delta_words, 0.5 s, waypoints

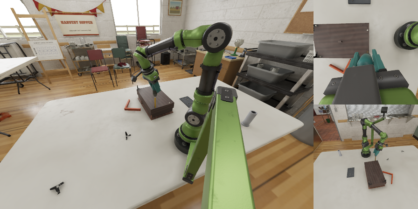R -5 316 583, 31 93 21, 58 -1 -81, 39. Camera 561, 0 60 80, 100 0 0

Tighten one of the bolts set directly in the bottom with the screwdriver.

R right 1 down 3 tipaway 0 close 10
